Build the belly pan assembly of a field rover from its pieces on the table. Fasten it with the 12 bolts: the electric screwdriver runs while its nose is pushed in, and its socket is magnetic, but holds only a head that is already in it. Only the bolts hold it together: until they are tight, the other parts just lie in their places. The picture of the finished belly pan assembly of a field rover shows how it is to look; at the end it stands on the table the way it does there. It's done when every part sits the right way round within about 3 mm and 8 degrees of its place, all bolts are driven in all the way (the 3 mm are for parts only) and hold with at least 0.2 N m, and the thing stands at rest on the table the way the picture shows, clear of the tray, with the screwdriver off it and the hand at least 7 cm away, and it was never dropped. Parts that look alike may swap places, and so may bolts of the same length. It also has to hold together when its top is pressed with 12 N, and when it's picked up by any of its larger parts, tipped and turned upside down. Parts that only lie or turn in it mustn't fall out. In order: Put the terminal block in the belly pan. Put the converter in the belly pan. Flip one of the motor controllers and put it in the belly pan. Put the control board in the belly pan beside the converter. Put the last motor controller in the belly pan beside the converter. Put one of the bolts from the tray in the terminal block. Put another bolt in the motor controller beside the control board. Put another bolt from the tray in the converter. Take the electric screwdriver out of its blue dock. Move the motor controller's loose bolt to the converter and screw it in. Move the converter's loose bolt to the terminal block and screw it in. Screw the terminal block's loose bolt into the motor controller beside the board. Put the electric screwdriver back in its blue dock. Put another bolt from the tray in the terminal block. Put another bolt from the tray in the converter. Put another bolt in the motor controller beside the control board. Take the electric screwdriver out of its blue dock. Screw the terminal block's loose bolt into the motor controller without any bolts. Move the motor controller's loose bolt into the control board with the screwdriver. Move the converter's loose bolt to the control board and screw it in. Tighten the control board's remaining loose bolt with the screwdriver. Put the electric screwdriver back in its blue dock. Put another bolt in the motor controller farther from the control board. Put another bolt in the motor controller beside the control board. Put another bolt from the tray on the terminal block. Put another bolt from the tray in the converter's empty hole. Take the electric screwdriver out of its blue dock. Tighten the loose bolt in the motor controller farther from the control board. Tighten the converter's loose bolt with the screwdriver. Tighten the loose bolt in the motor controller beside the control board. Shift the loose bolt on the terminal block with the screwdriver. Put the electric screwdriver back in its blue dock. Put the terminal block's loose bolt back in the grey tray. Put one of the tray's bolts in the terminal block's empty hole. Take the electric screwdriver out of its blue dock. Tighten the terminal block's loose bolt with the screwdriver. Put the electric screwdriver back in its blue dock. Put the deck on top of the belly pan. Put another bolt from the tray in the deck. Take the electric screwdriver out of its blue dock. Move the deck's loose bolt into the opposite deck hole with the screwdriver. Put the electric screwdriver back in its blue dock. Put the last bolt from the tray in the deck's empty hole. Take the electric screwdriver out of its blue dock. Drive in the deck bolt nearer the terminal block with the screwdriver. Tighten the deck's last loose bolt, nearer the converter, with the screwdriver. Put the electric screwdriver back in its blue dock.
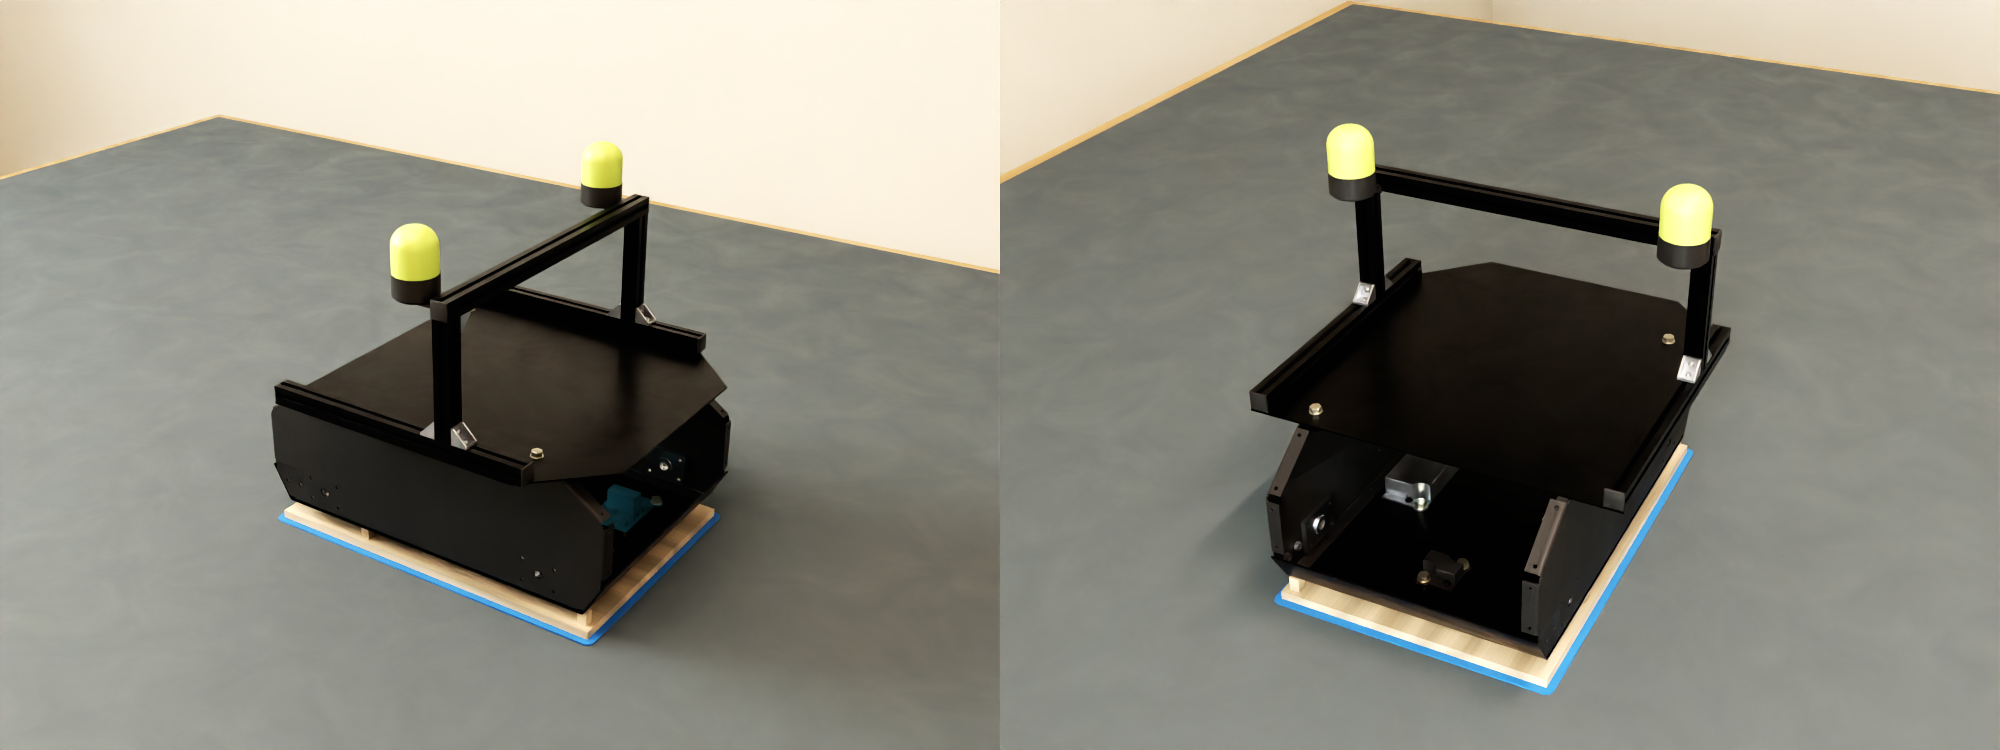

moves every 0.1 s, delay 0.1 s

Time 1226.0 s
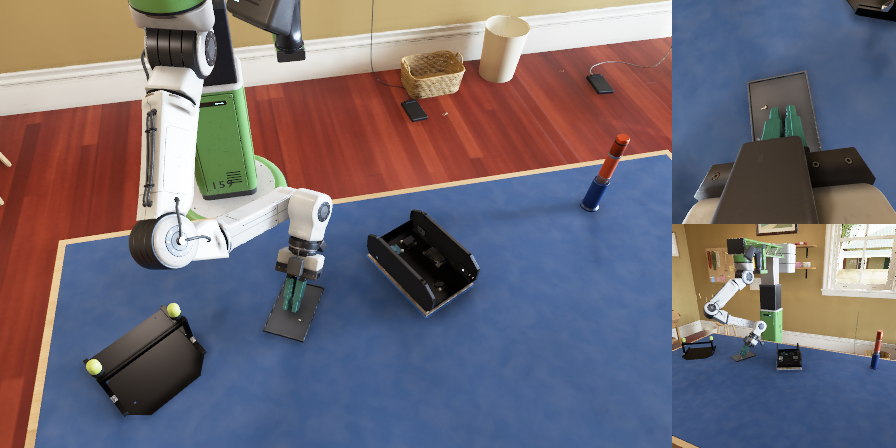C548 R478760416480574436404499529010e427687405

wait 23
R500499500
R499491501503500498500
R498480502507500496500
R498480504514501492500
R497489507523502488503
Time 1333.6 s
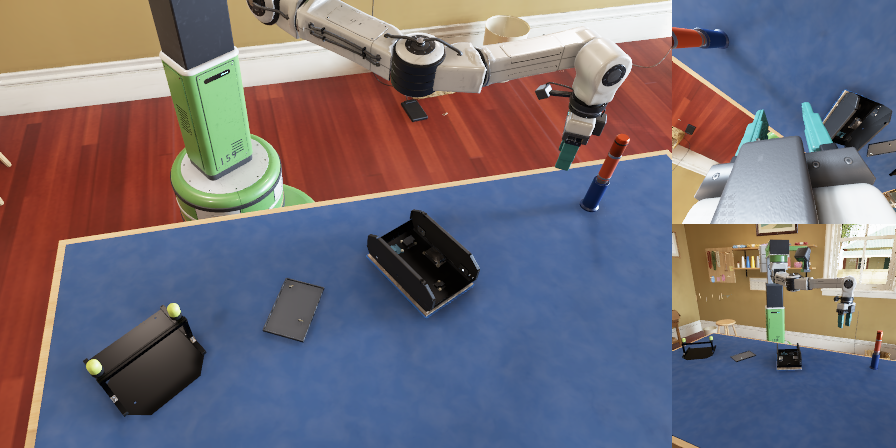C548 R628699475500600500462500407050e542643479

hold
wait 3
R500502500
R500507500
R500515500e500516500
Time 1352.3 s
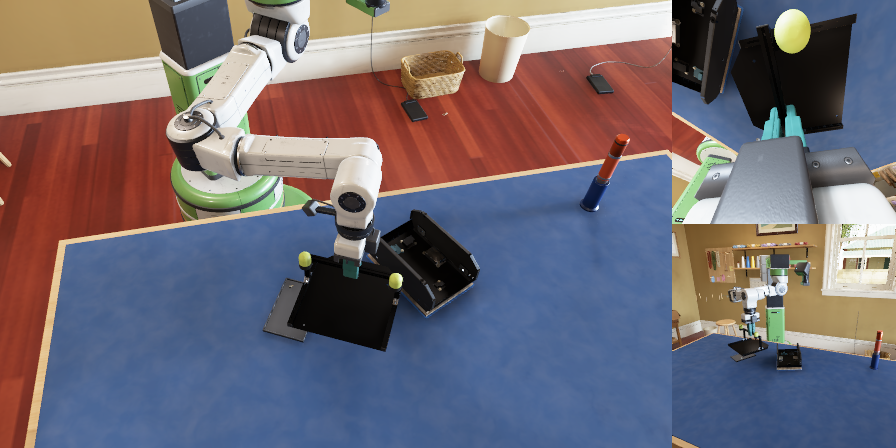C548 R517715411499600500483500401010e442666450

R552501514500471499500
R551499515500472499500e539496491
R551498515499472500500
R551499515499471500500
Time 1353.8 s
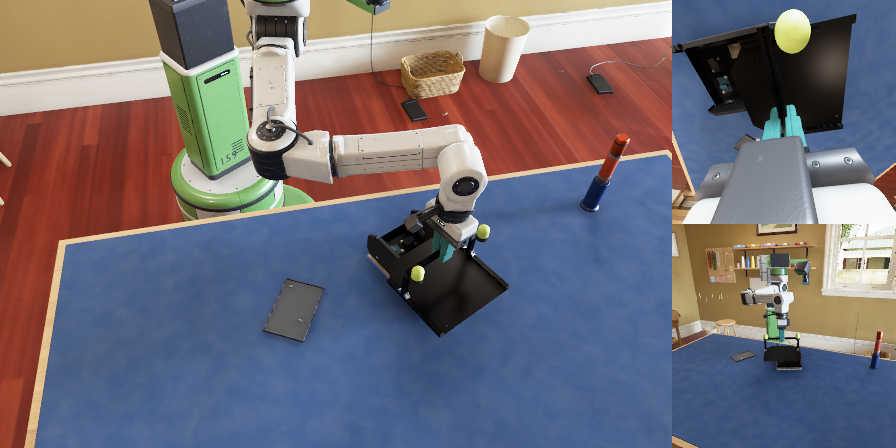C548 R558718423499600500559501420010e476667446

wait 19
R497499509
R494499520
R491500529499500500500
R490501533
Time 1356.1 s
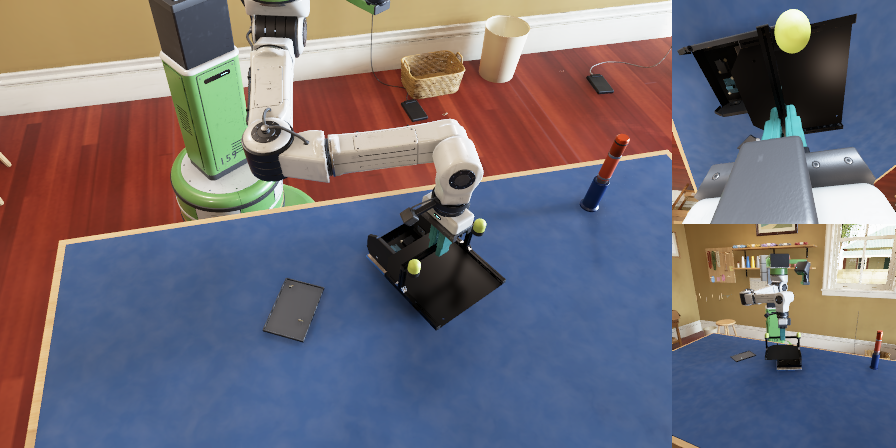C548 R556718430500600500559500419010e472668446

R489501535e485503501
R489500536
R490500535
R492502534
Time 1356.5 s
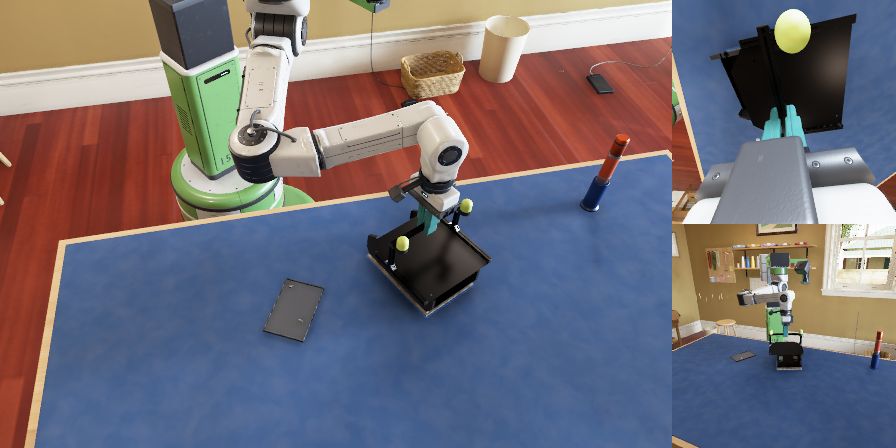C548 R552719443499600499559500419010e467669446

R494504526
R496507517500500500500e496503500
R498506508
R499502503
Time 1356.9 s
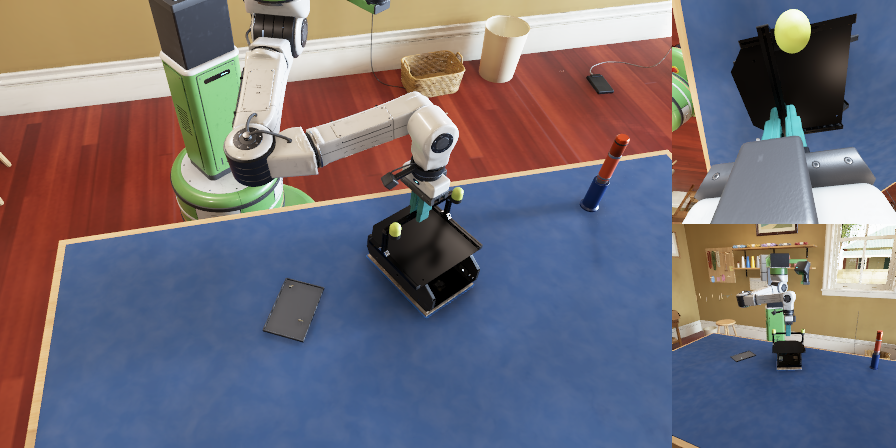C548 R549722453499600499559500419010e464672446

hold
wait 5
R499499499
hold
hold
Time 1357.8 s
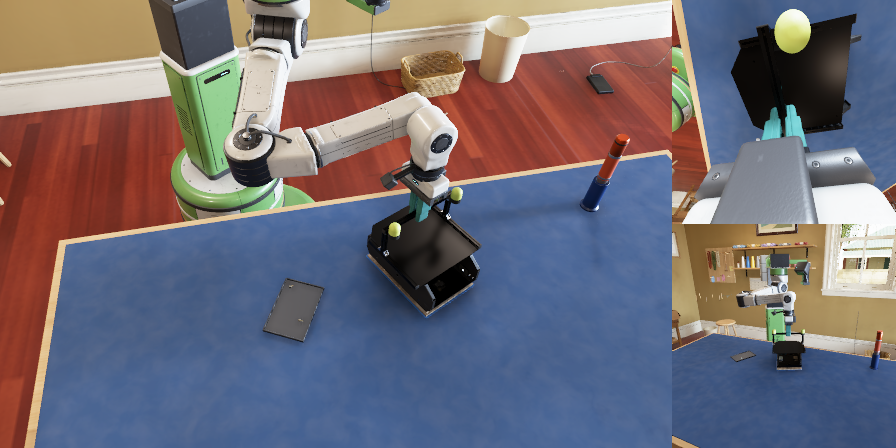C548 R549722453499600499559500419010e464672446

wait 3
R500498501
hold
R500499501
R500499501500501500500
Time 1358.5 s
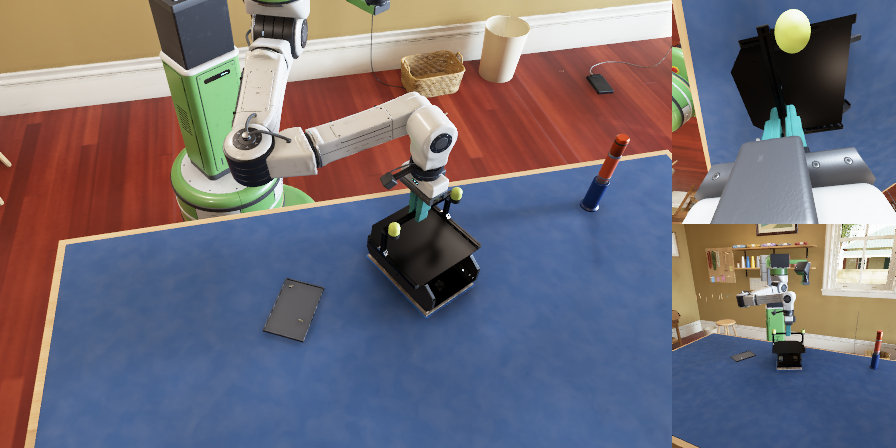C548 R549722453499600499559500419010e464672446

hold
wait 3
R500500500
R500501500
R500501500
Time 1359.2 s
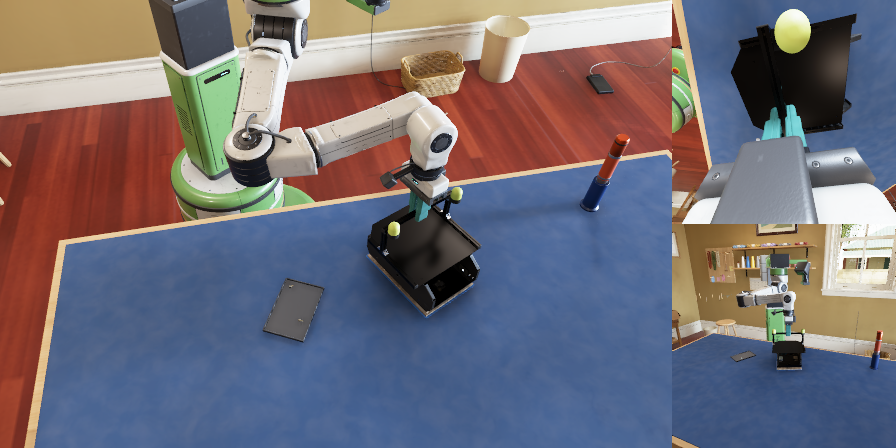C548 R549722453499600499558500419010e464672446

R500501500
hold
R500501500
hold
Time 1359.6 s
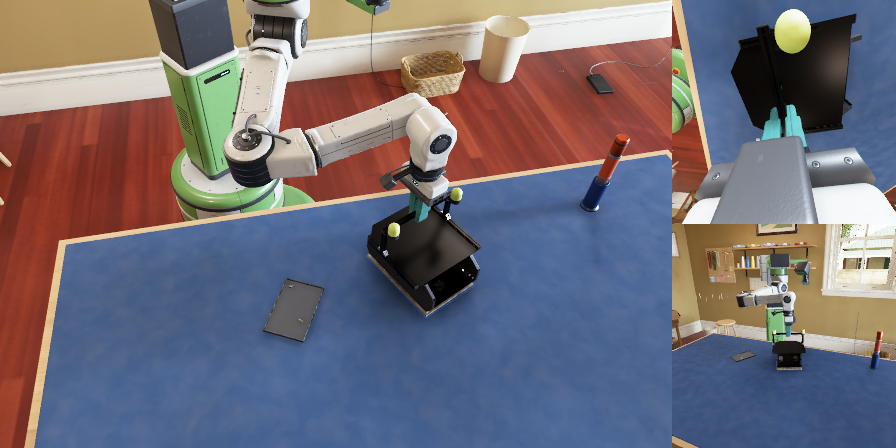C548 R549722453500600500558500419010e464672446

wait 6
R500500500
R500499500
R500499499499499500500
R500500499
R500501500
R500501500
hold
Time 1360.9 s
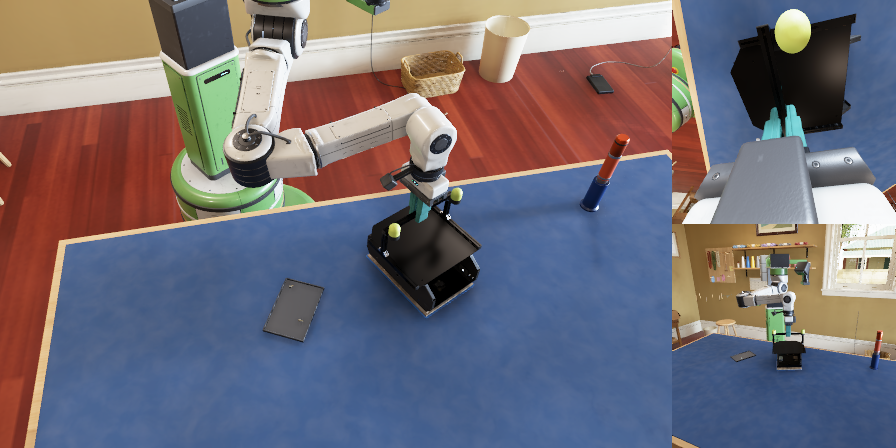C548 R549722453500600499559499419010e464672446

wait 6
R500500500
R499499500
hold
R499500500
R499501500
hold
R499501500500500501500
hold
hold
hold
R499502500500500500514
hold
hold
hold
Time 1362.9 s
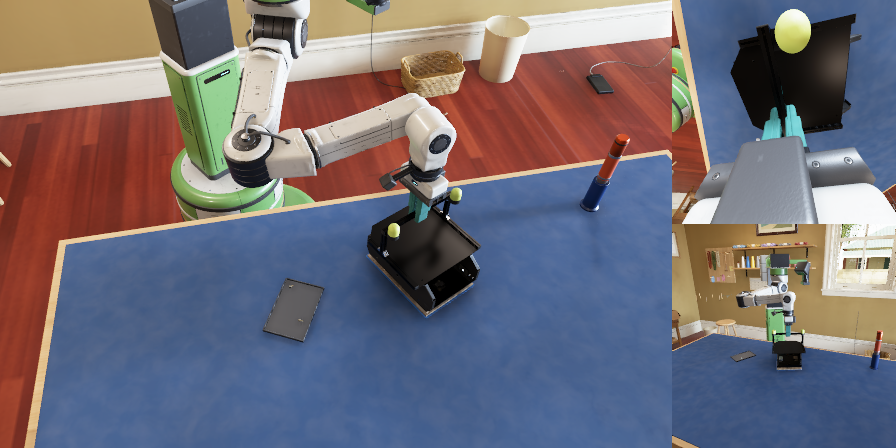C548 R549722453500600499559499419010e463672446

hold
R500500500
hold
hold
hold
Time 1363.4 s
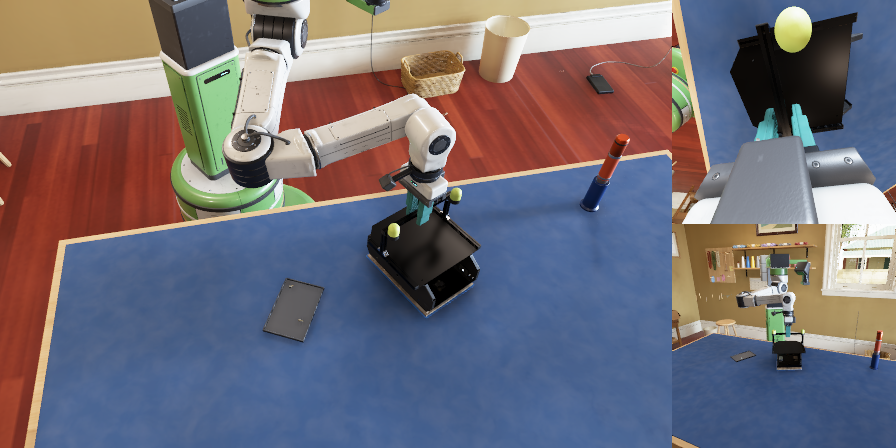C548 R549723453500600499559500419024e463673446

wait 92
R500497500
R500484500
R498471500500502500500
R492468500502509498500e490482499
R484474500505517497500e476478501
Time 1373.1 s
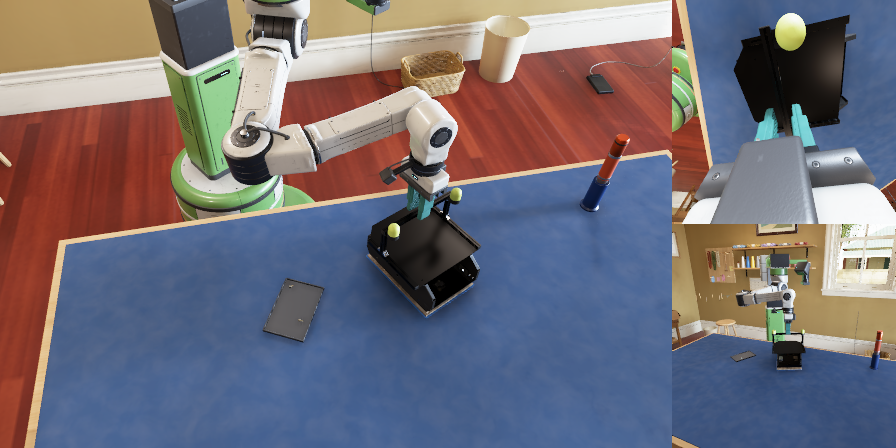C548 R548716453500600499558499419024e463669446

R476491499507524495500e464486505
R472507499509529495486
R470515499511531495500
R470514499511530496500e457521515
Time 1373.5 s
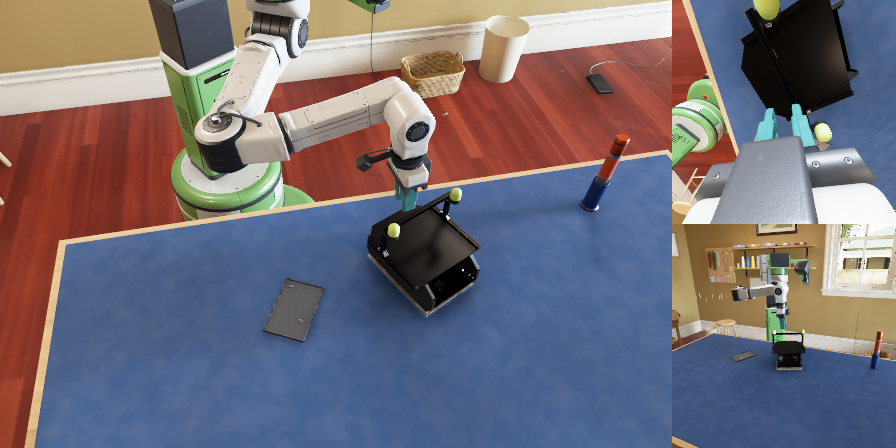C548 R538713452509599509523507403024e445668449

R470514499512530497500
R471514500513530498500
R471514499513529499500
R471514499514529499500e465517523
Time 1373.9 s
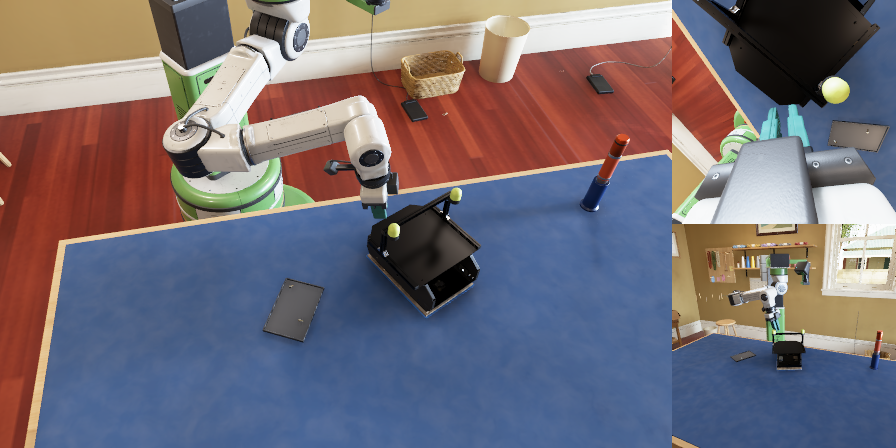C548 R525719452520596520479524405010e428677458

R472513498515528500500
R473512498515528501500
R473512498516528502500
R473511498517527503500
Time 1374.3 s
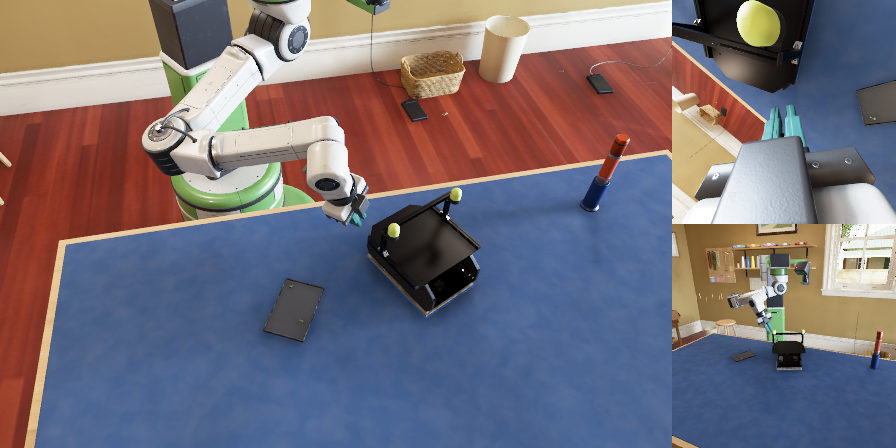C548 R515724451529591529447540425010e418682465

R474511496518526503500
R474512496519526504500e482506519
R474512496519526505500
R474512496520525506500
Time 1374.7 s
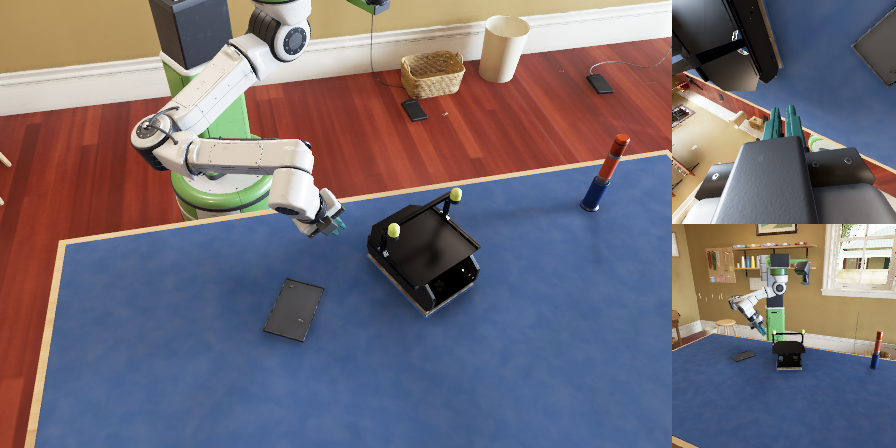C548 R502729450539583540420553471010e407687476

R474512495521524506500
R474512495521523507500
R474511494522522507500
R474511494522521508500
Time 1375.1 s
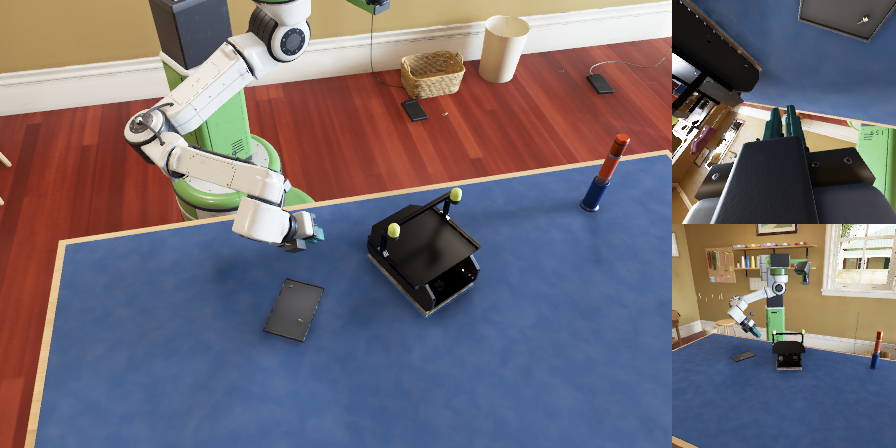C548 R492734448547574548413548512010e404689481

R474512494523520509500e496496503
R474511493524520509500
R473512492524519510500
R475515492524517510500
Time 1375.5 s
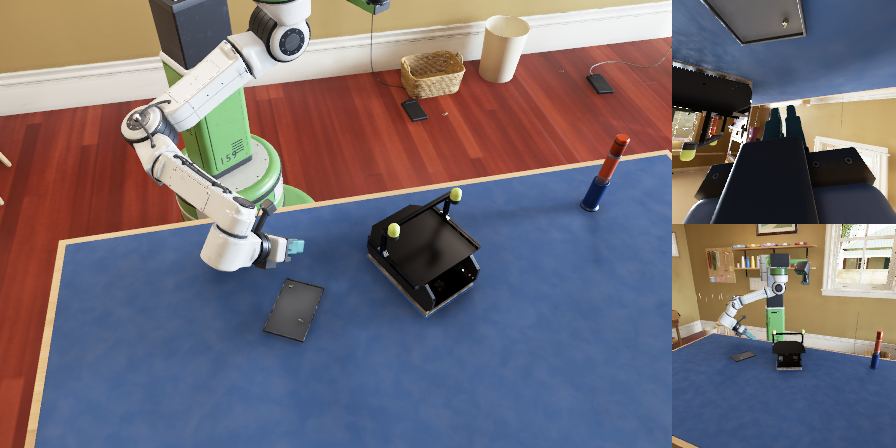C548 R479740444556561557420522555010e402688483

R479525492521515509500
R486532492517511508500
R494531493509506505500
R501525495
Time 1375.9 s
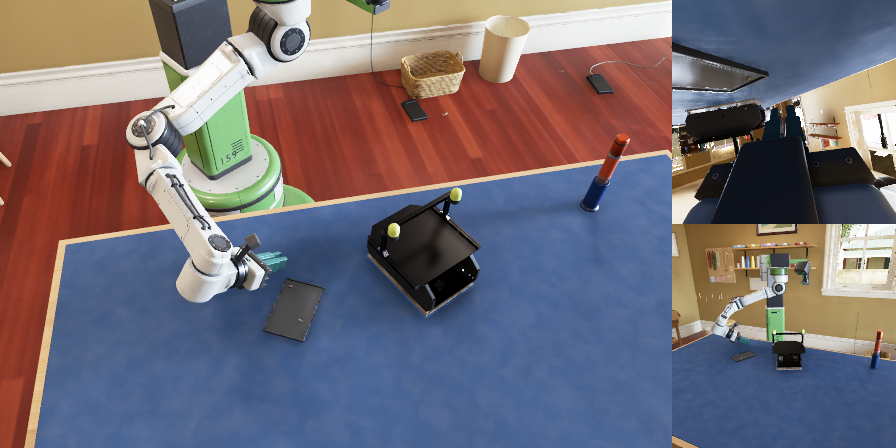C548 R472751441560551561431494573010e407693480

R502514498
R501505499
hold
hold
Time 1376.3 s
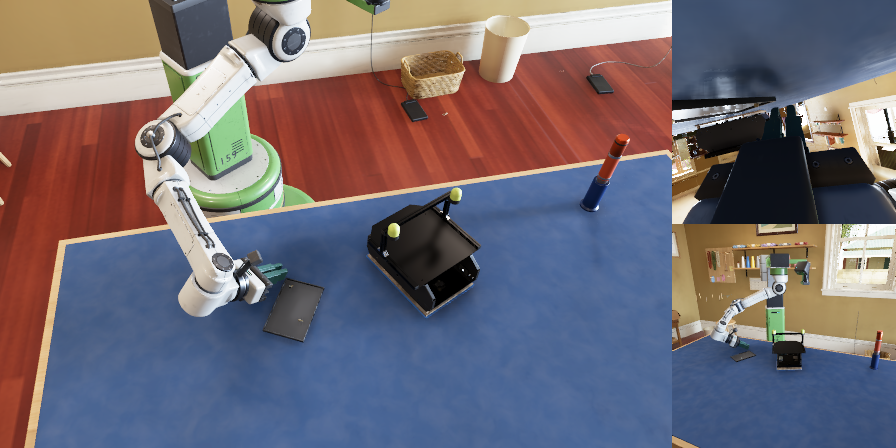C548 R472756440560551561432493573010e409695479

hold
hold
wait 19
R504499496
R508500492e507497491
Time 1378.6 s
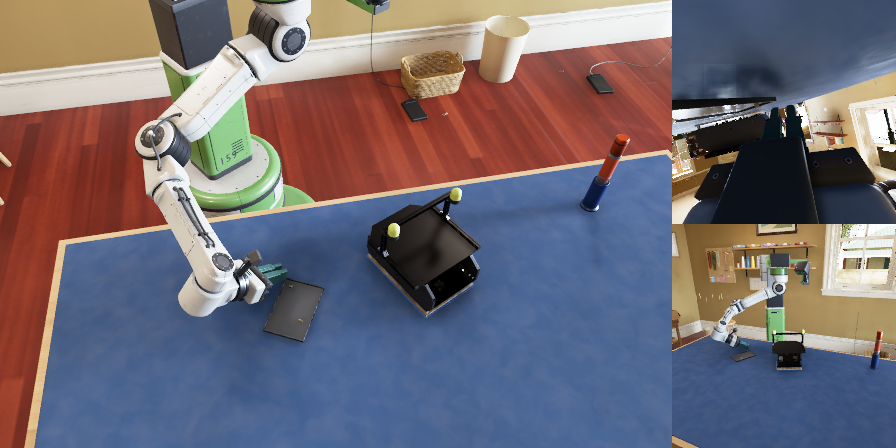C548 R472756439560552561432493573010e409695479

R511501489500501500500
R511501489
R509501491
R507502494
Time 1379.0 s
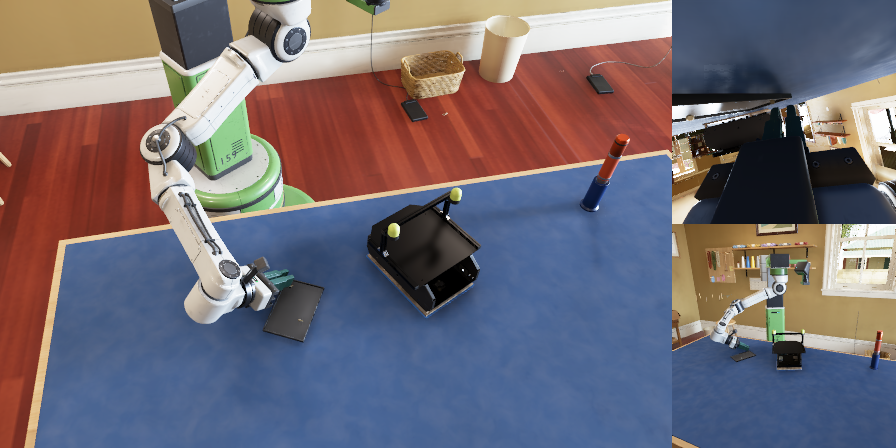C548 R477756435561551561432493573010e413694475

R504503496
R502504498
R500504500
R499503500
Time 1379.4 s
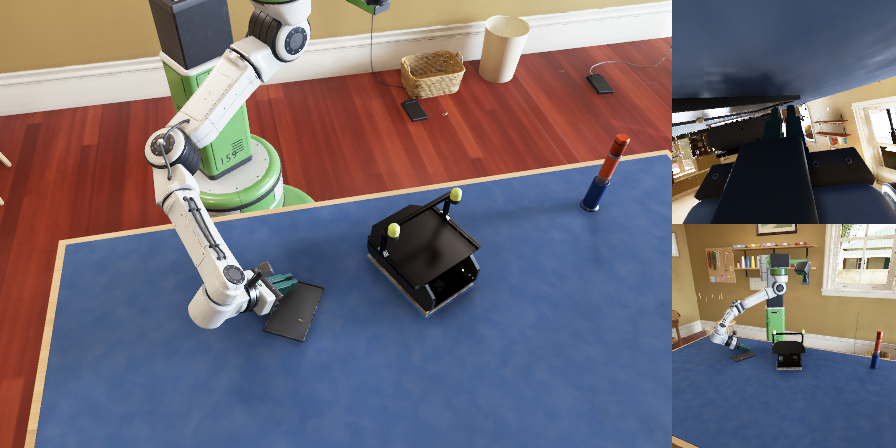C548 R478758434561551561433493573010e415695473

R500503500
R500503500
hold
R500500500
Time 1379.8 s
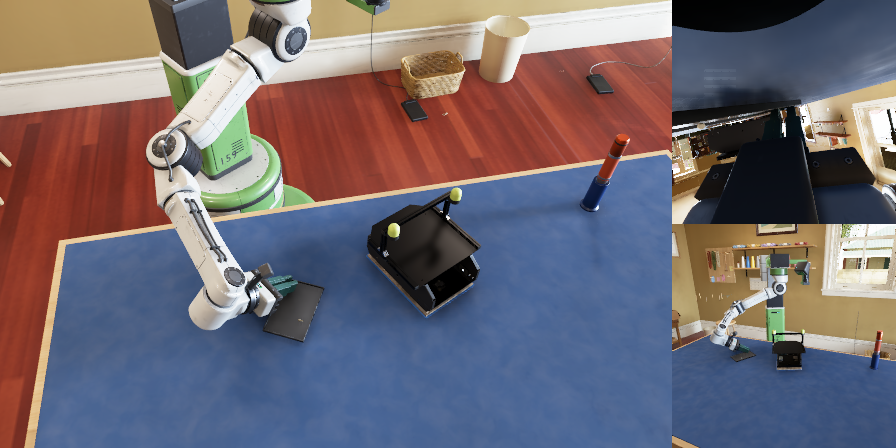C548 R478759434561551560433493574010e416696473

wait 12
R500500499
hold
hold
hold
hold
hold
hold
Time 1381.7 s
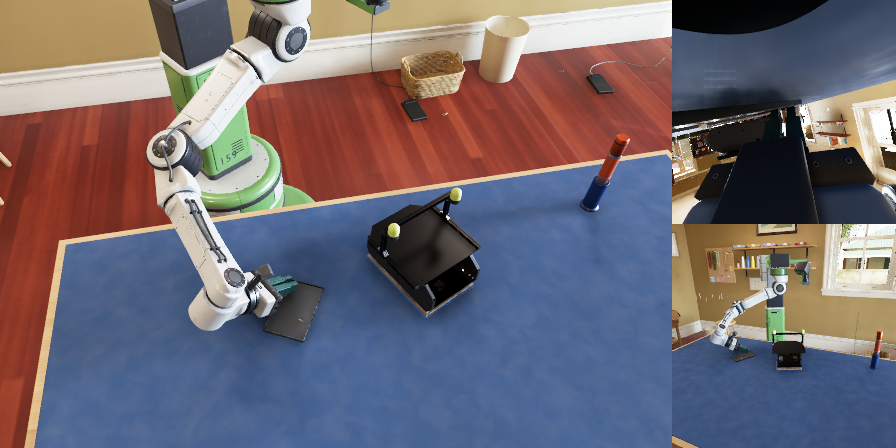C548 R478759433561551560433493574010e416696473

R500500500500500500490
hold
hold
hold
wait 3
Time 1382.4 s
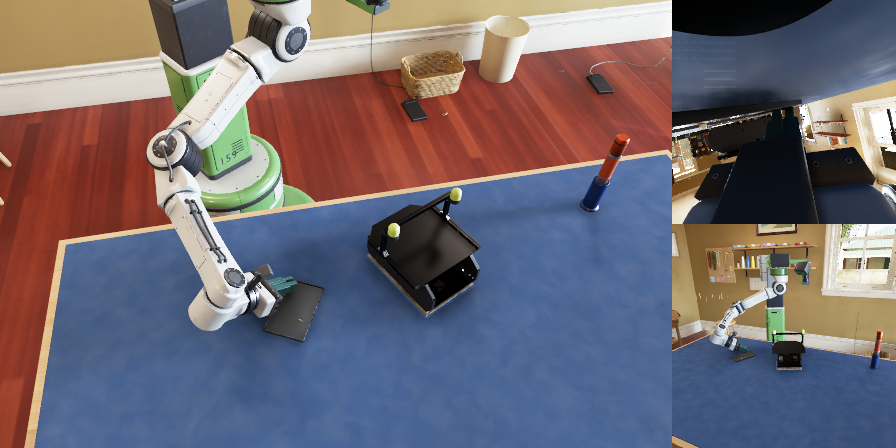C548 R478759433561551560433493574005e416696473

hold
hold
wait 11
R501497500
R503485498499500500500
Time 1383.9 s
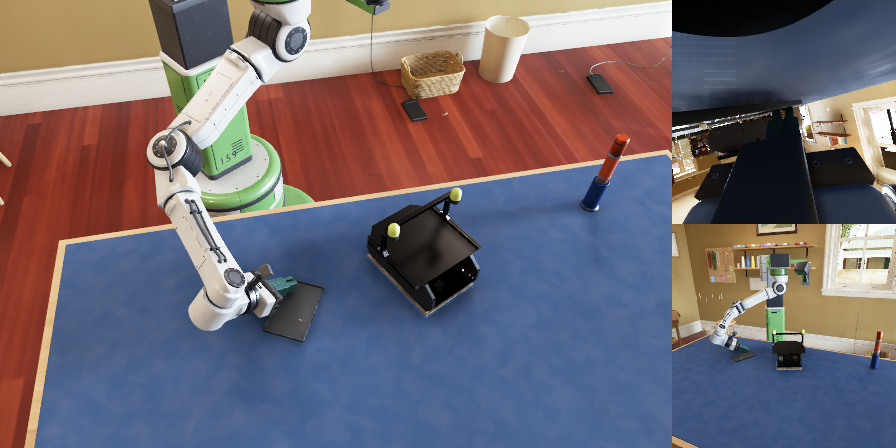C548 R478759433561551561433493574005e416696473

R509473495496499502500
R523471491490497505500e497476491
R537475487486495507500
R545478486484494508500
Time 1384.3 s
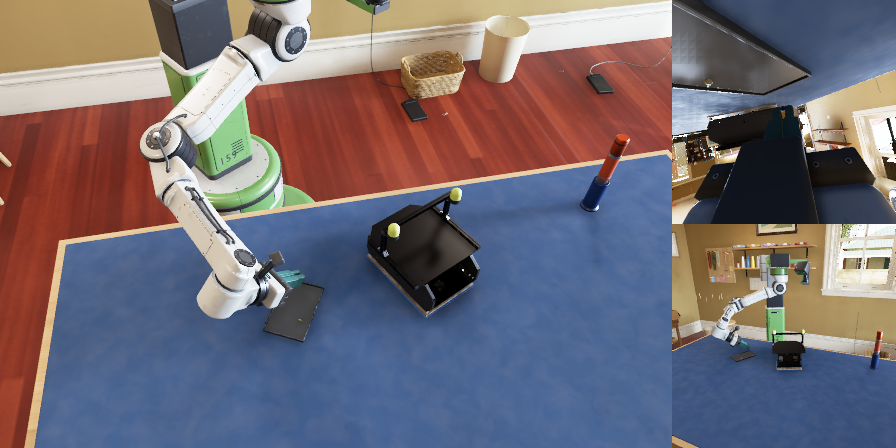C548 R485749430556560557430497572005e414690471

R546480487484494508500
R547481489484494508500e520474478
R547482492484493508500
R547483494485493509500
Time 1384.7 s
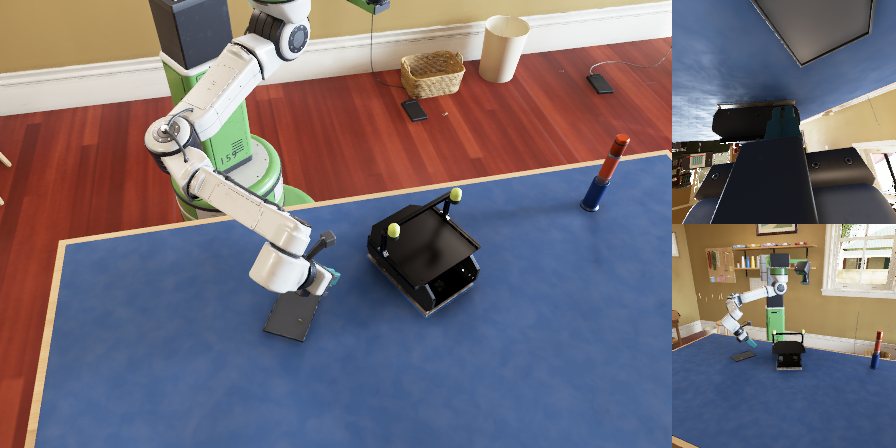C548 R508740425540580544423505563005e424676460

R547483494486493509500
R547483495486493509500
R547483497486492509500e542472480
R546483498487492510500
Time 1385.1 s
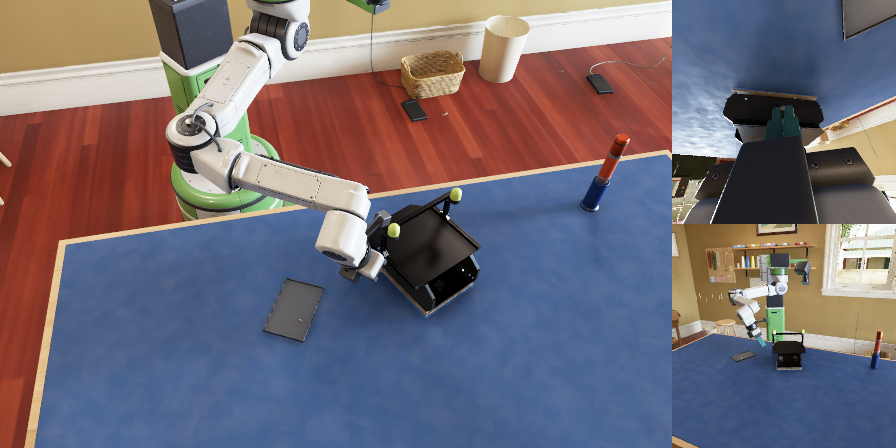C548 R525734423527591531416506555005e436669452

R546484500488492510500
R545488502488492510500
R541496503489493509500
R528508502493495506500e536495496
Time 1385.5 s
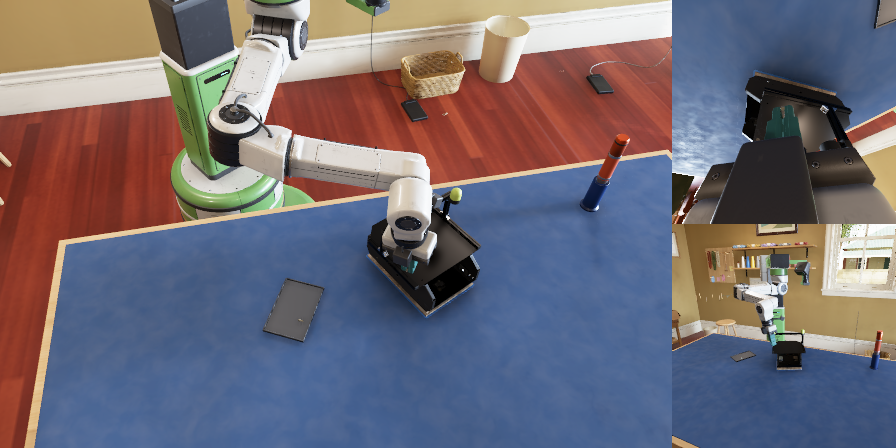C548 R547728424508599514409501542005e463658446

R515517501497497503500
R505514500
hold
hold
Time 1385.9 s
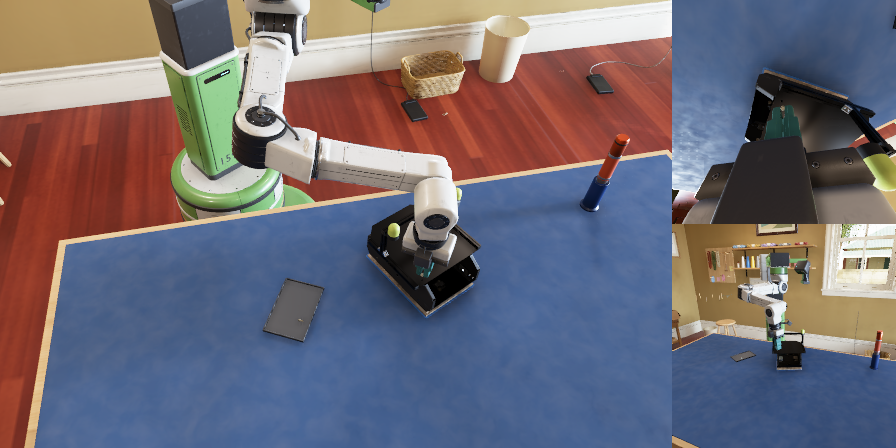C548 R551733424504599512408499540005e468659445

hold
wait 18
R500500500
R500503500
R500505499
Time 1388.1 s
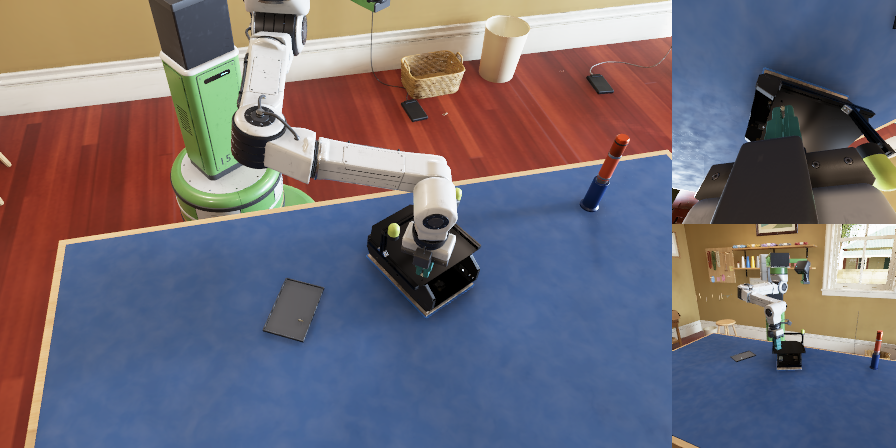C548 R551734424505599512408499540005e468659445

R500505499
R500504499
R500504500
hold
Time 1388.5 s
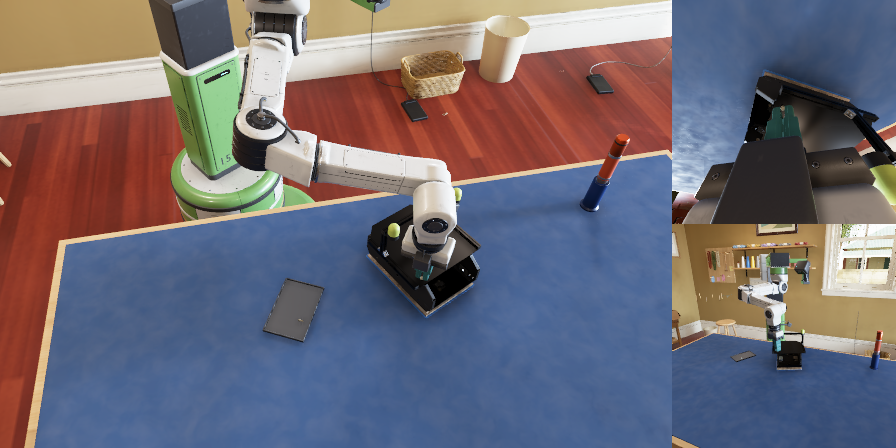C548 R551736423505599512408499540005e469661445

R500501500
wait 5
R501499501
hold
hold
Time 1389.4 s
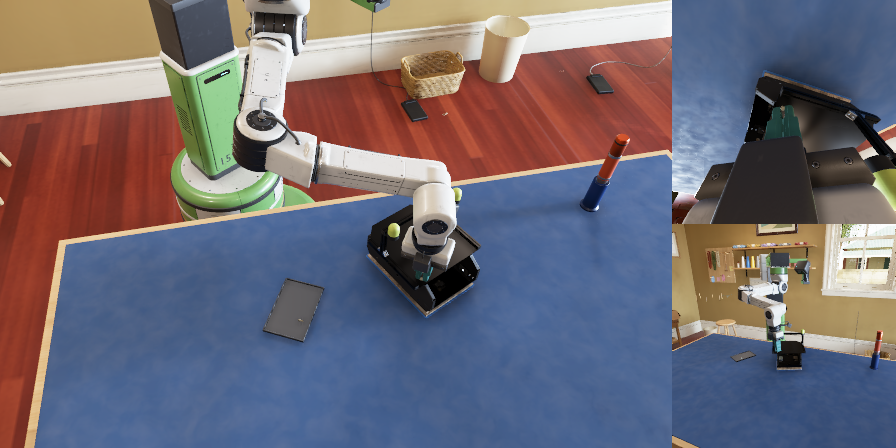C548 R551736424505599512408499540005e469661445

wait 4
R500500500
R500502500
R500503501
R500502501
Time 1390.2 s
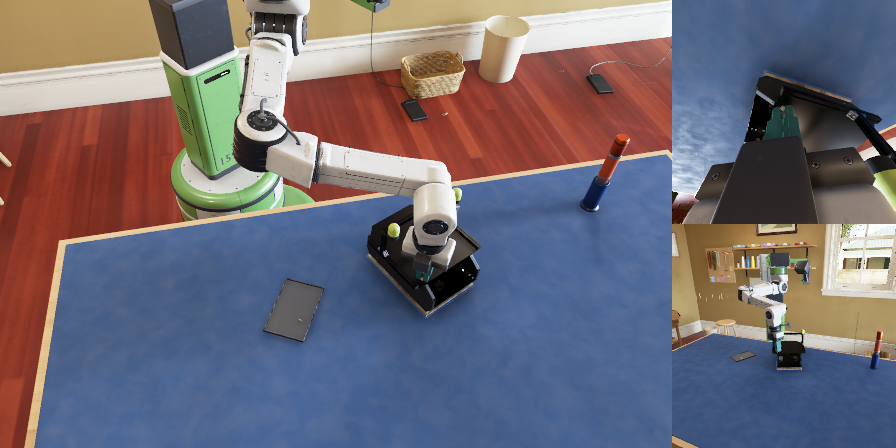C548 R551737424505599512408499540005e469661445

hold
R500500500
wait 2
R500500500499501500514
R500500500499501500504
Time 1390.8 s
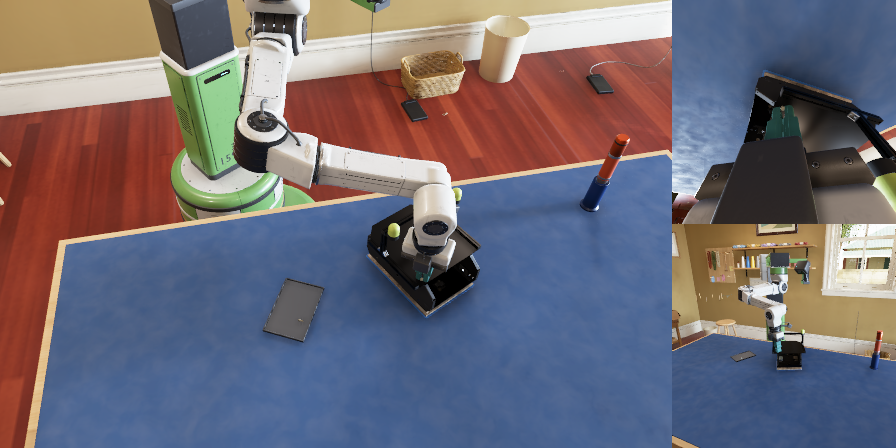C548 R551737424505599512409500540005e469662445

R500499500500500500507
hold
hold
R500499500
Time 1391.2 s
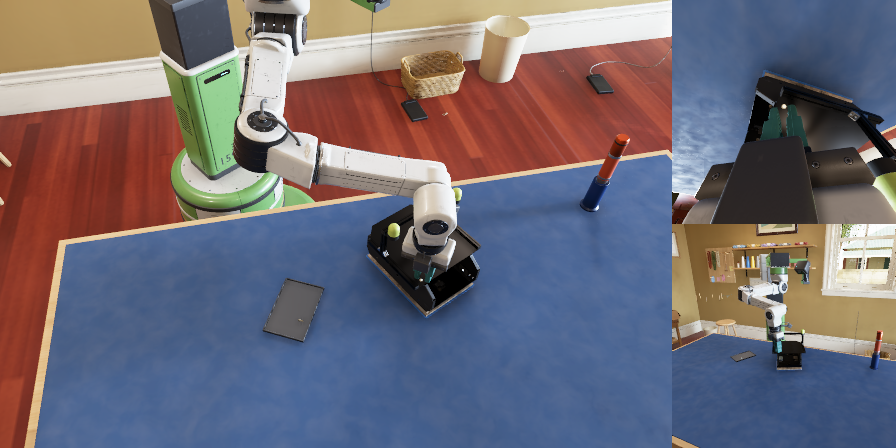C548 R551737424505599512409500540008e469661445

R500498500
R500496500
R500495500
hold
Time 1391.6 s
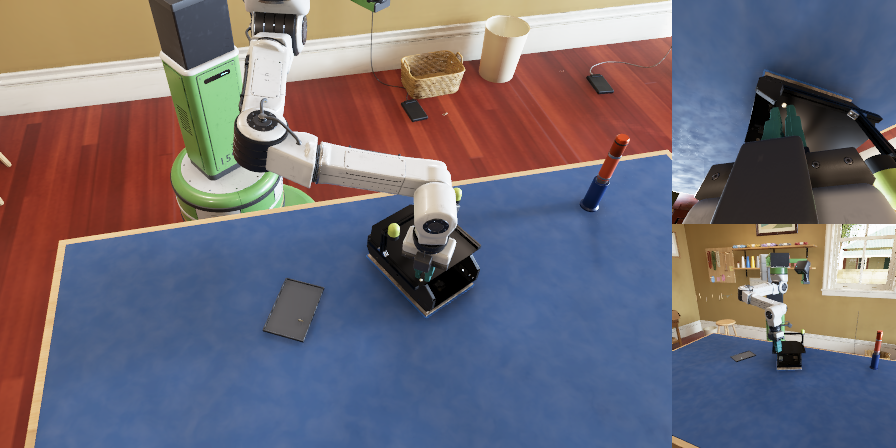C548 R551736424505599512408500540012e469661445

hold
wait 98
R500497500
R500490500
R500484500
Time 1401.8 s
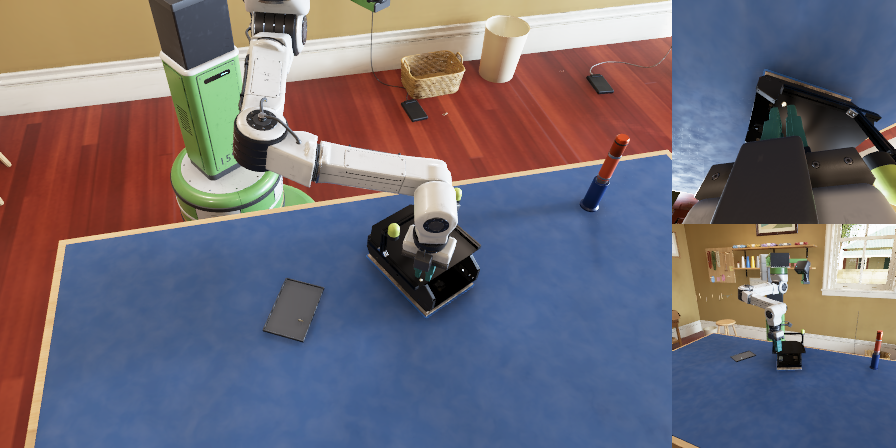C548 R551735424505599512408500540012e469661445

R499482500
R499485501e498489500
R500491501
hold
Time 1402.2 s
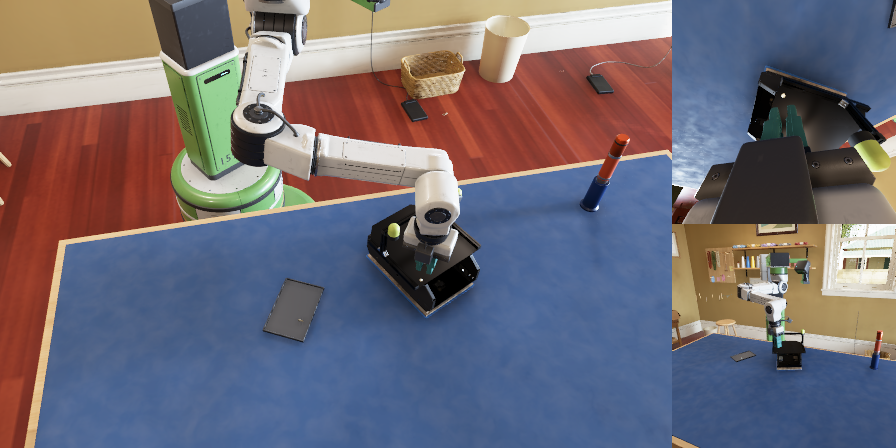C548 R551728424505599512409500540012e468657445

hold
hold
hold
B500501500
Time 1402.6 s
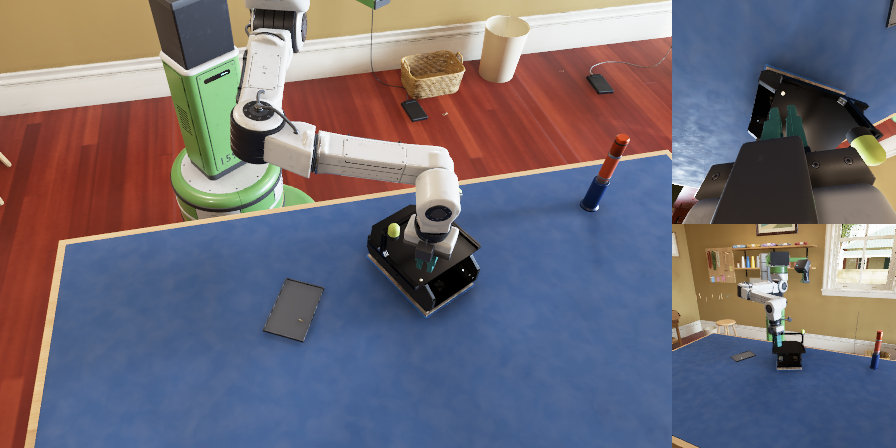C548 R551728424505599512409500540012e468656445

B503508500
B508521500
B512534500
B516543500
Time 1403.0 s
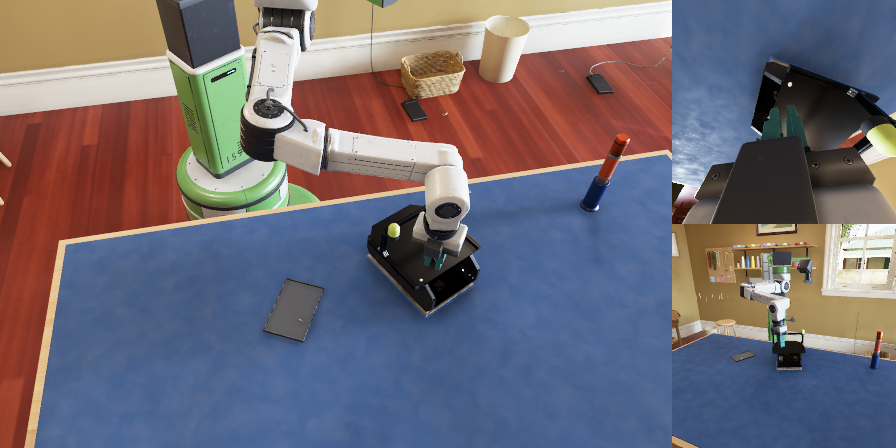C548 R560728428505599512408500540012e477656449

B518549500
B519552500
B518551500
B516545500
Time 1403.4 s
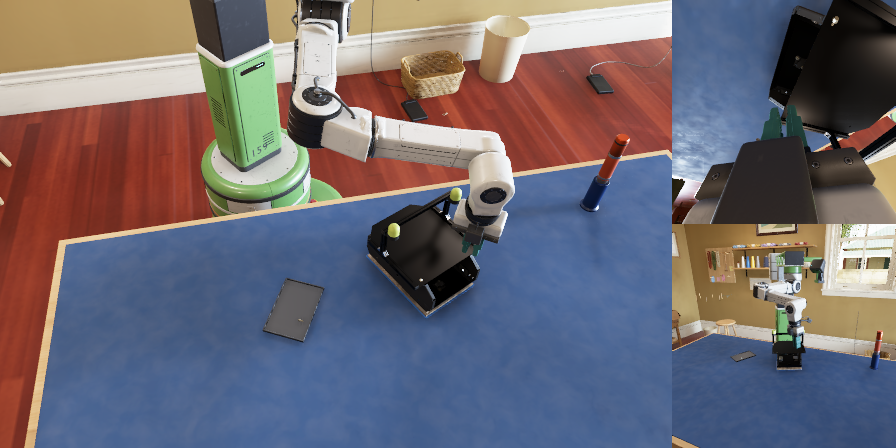C548 R582728437505599512408500540012e499656458

B513535500
B509522500
B504510500
hold
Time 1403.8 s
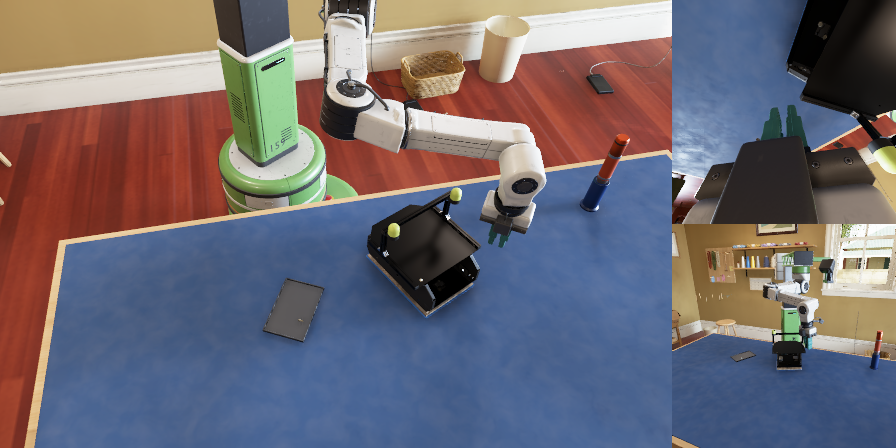C548 R592728441505599512409499540012e509656462

hold
hold
hold
hold
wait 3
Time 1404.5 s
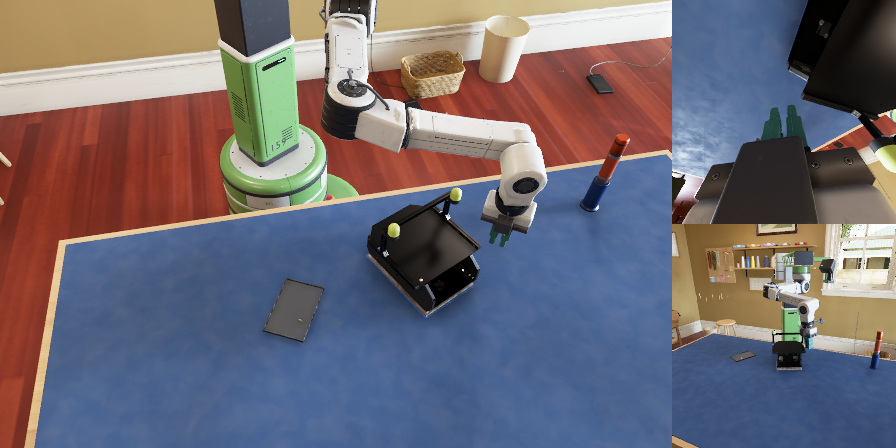C548 R592728441505599512409500540012e509656462

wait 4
R500499500
hold
hold
R500499500e499506500
hold
